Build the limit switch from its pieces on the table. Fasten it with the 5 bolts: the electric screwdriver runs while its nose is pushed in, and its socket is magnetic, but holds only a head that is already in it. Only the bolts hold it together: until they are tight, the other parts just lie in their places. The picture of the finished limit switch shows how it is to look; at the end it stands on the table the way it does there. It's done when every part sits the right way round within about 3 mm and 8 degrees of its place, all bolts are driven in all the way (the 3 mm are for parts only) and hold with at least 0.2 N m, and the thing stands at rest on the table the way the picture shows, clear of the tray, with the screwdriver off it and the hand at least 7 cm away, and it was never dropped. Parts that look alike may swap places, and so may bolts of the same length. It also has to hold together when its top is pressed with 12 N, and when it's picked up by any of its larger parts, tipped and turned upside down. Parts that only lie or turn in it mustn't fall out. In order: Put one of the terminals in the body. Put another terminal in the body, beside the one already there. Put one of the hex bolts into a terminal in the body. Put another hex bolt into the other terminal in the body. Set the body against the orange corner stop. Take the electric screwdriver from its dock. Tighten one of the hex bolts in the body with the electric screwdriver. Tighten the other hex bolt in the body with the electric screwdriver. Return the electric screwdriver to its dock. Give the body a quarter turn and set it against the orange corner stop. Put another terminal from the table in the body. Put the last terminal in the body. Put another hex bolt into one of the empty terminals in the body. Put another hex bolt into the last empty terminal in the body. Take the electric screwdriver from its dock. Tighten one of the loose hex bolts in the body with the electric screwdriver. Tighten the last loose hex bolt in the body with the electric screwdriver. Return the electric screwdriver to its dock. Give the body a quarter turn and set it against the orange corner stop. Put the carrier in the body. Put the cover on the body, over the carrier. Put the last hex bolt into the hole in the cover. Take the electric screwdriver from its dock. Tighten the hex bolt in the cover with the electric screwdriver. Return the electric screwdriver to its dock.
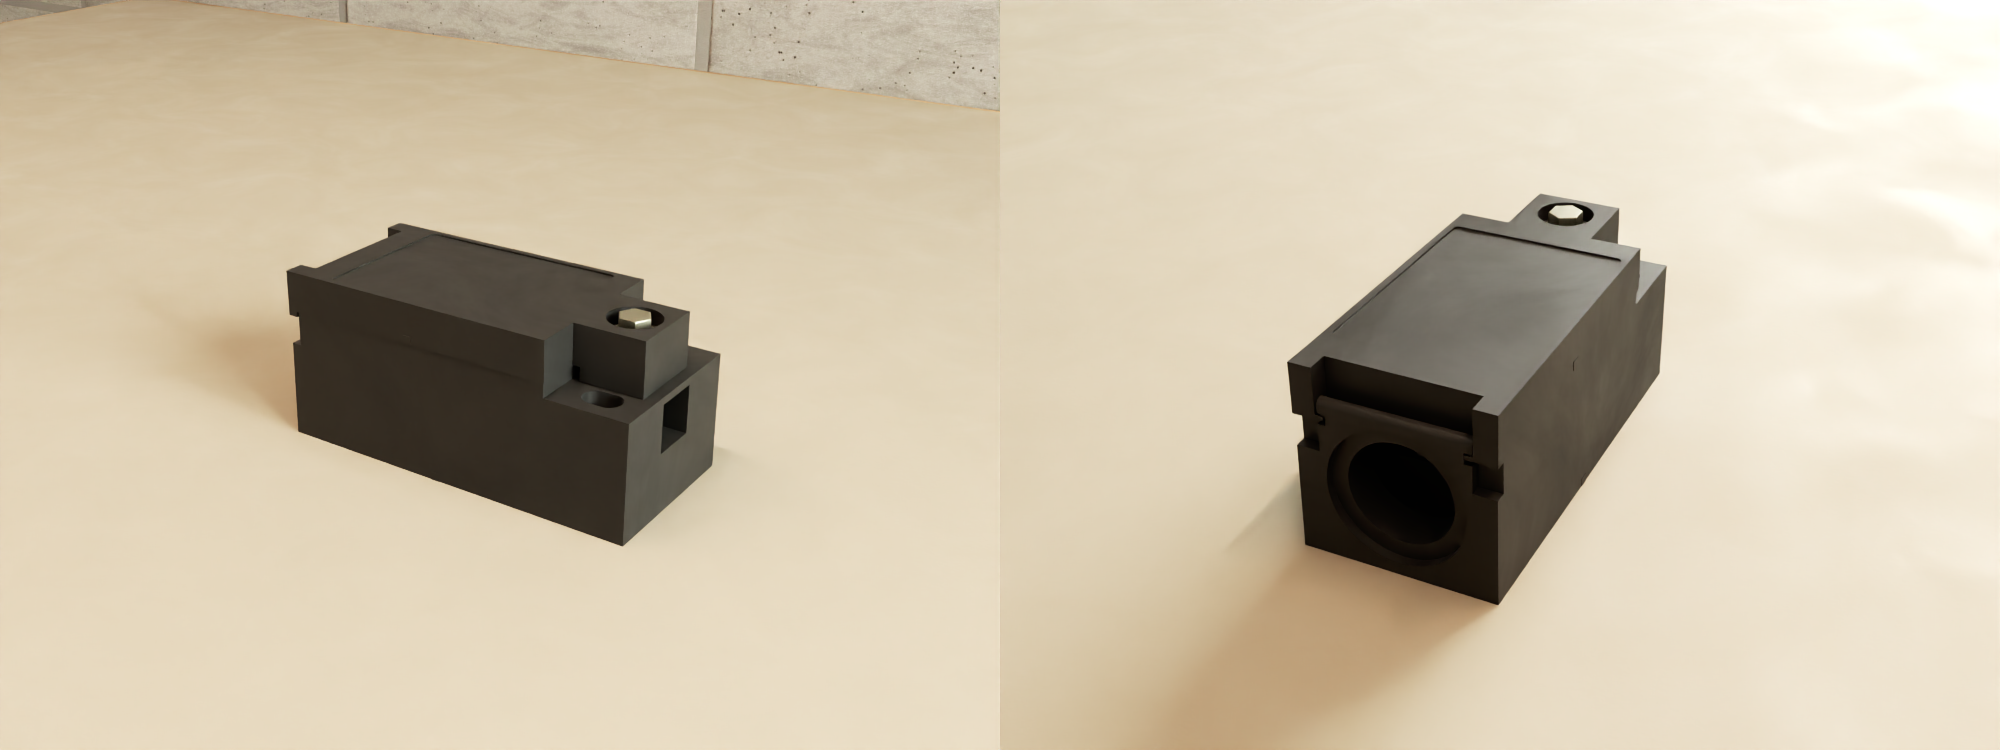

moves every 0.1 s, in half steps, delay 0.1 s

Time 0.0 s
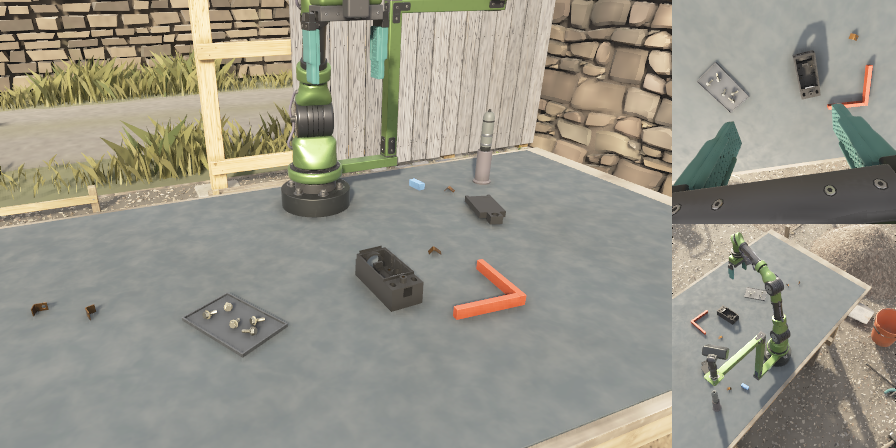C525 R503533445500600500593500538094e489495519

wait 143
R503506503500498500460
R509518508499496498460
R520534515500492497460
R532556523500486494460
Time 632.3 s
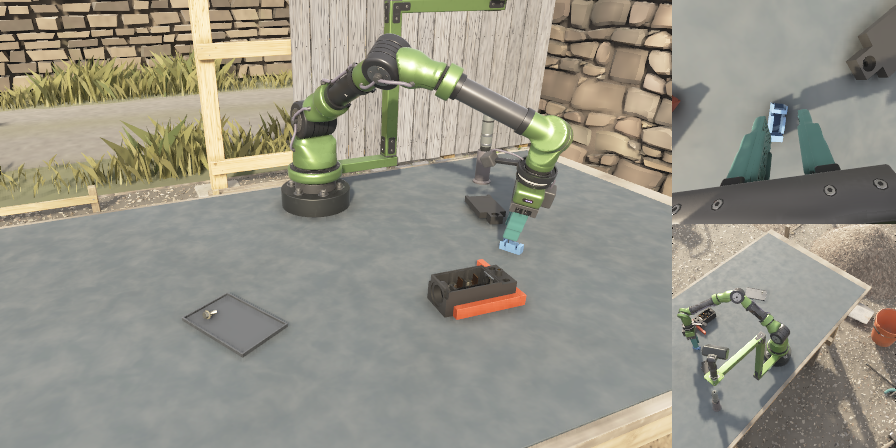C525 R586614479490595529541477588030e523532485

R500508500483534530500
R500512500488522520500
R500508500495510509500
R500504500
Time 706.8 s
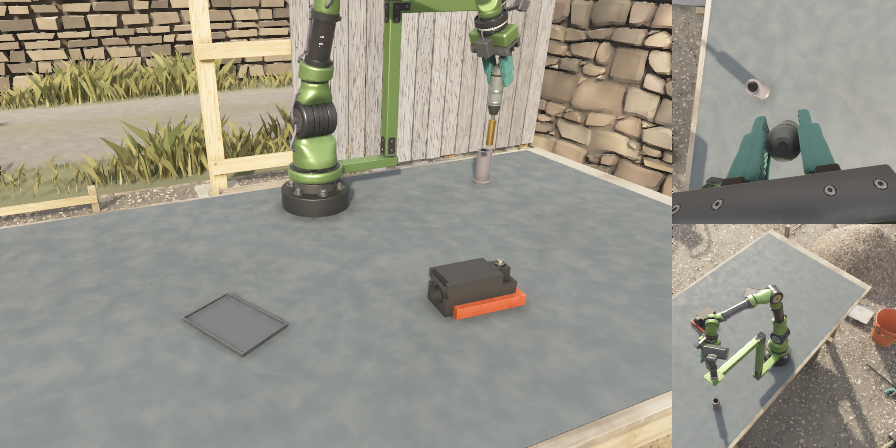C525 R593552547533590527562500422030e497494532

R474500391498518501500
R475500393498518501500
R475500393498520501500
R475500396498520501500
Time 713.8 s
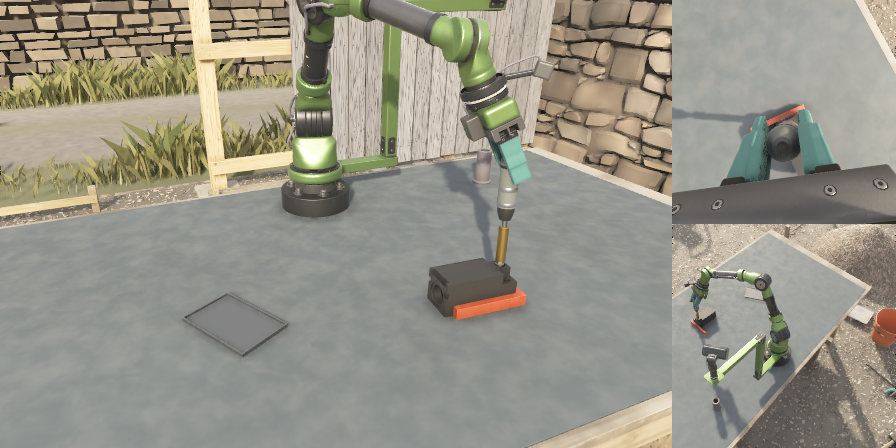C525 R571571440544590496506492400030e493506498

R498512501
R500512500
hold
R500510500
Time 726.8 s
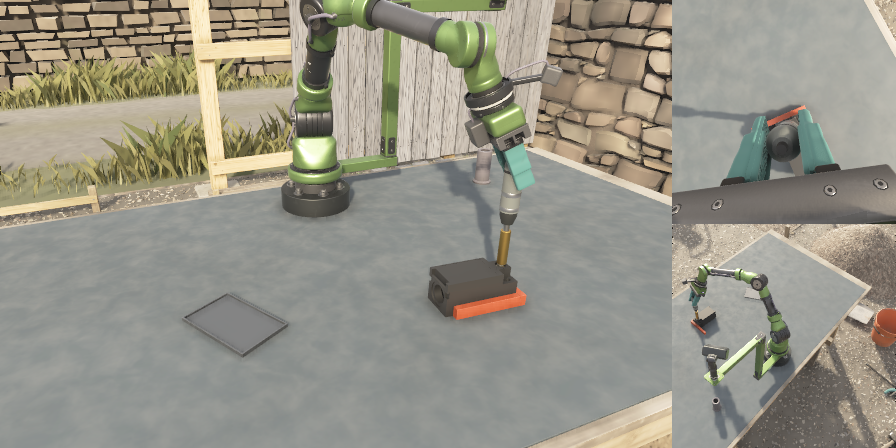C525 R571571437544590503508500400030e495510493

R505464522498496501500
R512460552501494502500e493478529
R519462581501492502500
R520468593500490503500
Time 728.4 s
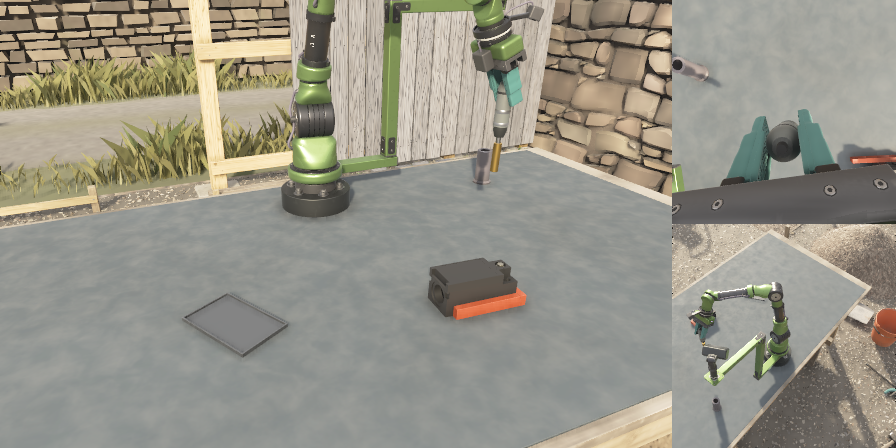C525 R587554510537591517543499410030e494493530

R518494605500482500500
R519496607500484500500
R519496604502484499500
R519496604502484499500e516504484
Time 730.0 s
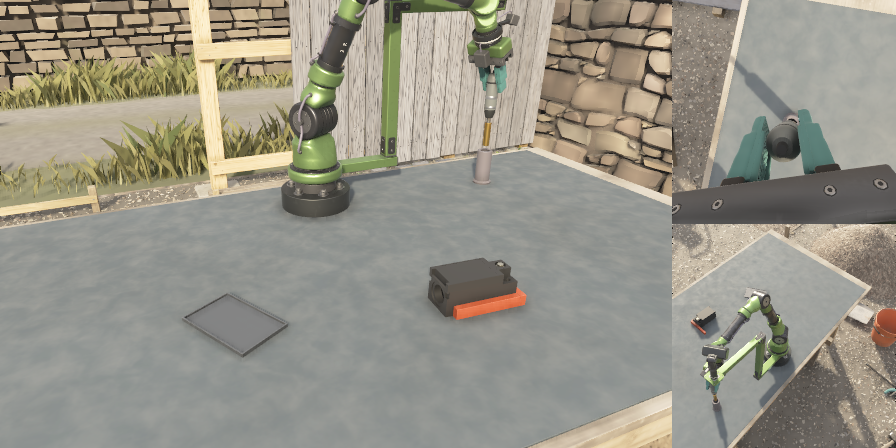C525 R600562580531590530570500429030e513498529

R500498500
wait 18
R500506500
R500522500
R500538500
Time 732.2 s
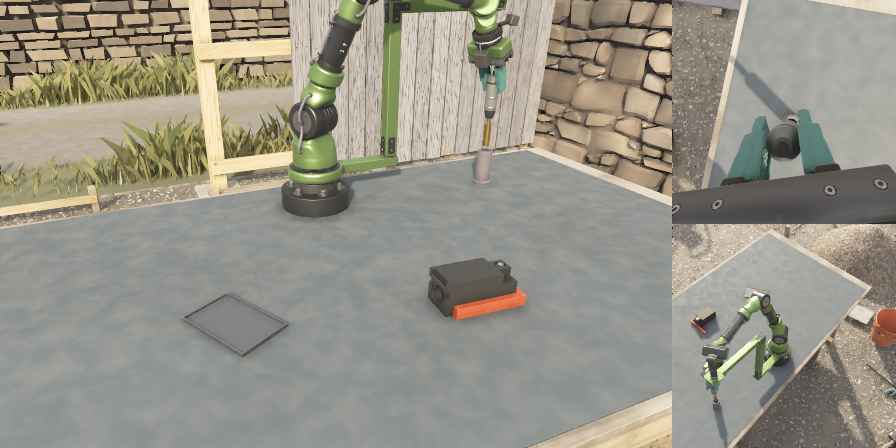C525 R600562580531590530570500429030e513498529

R500548500
R499554498
R499556498
R500552500e519512489
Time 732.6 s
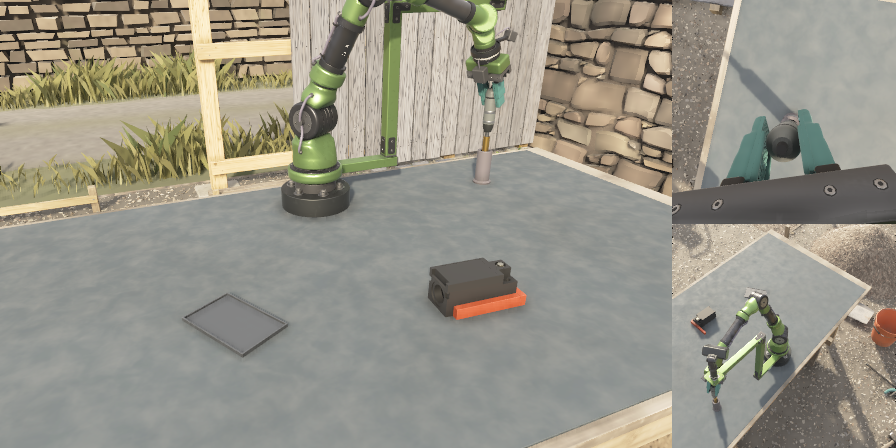C525 R600572580531590530570500429030e516500528

R502550499
R502542499
R499528498
R499516498499500498520
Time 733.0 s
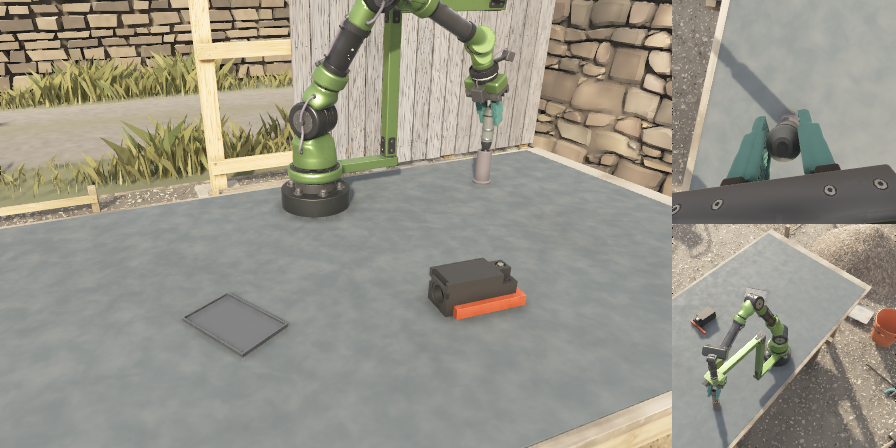C525 R600584580531590530570500429030e520502526

R500506500
hold
hold
hold
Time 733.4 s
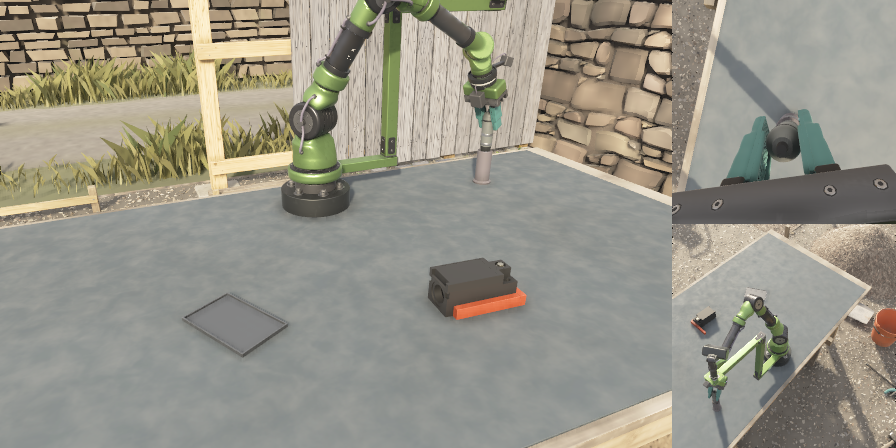C525 R600586580532590530570499429030e521502527

hold
hold
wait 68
R500486500
R500466497
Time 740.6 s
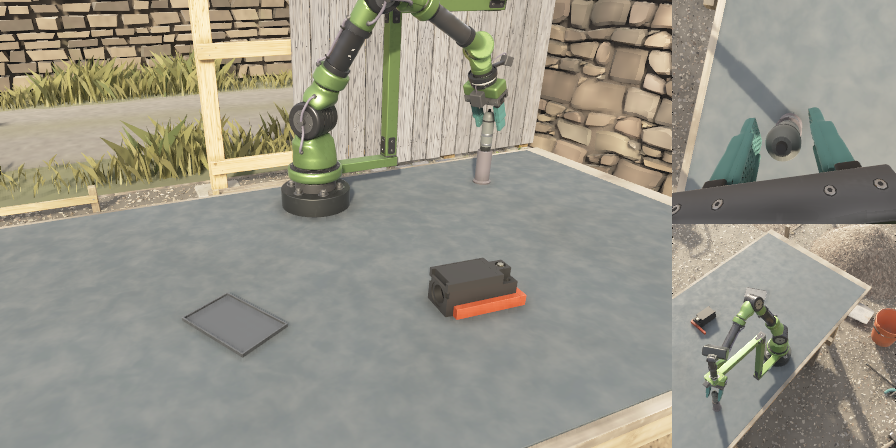C525 R600586580532590530570499429050e521502527

R500446497
R499432498
R497430500
R497432500e478490502
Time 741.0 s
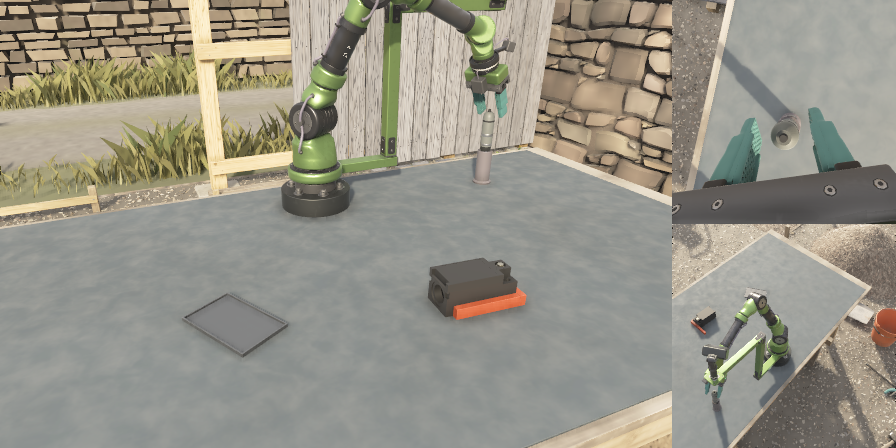C525 R600575579532590530570499429050e516500528

R500444500
R500460500
R501478502
hold
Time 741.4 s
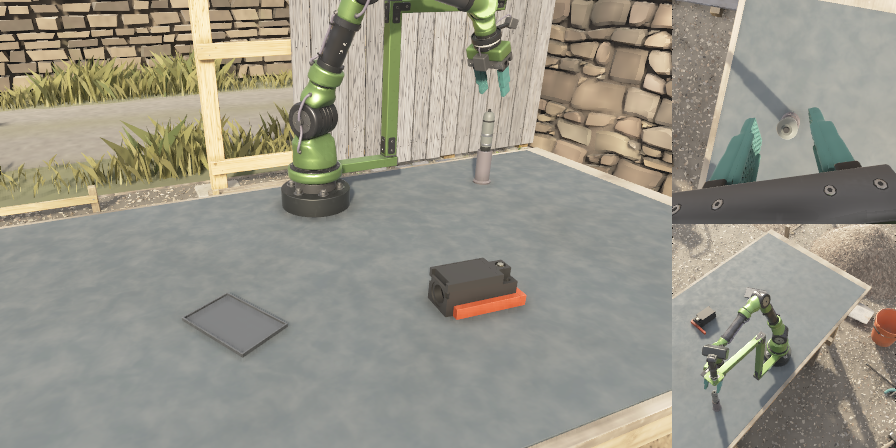C525 R600563579532590530570499429050e512498529

hold
hold
hold
hold
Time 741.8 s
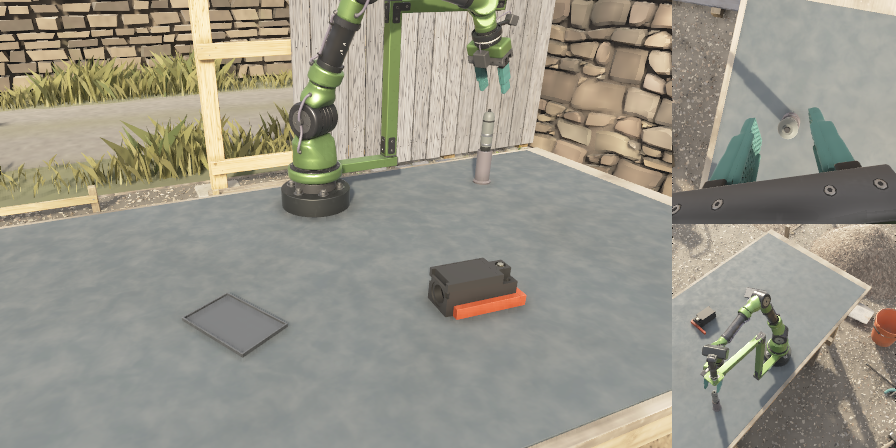C525 R600562579532590530570499429050e512498529

hold
hold
hold
hold
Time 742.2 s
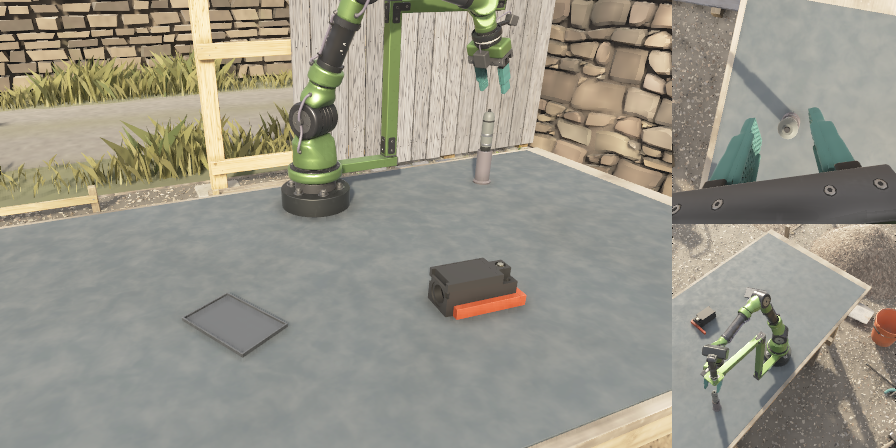C525 R600562579532590530570499429050e512498529

done
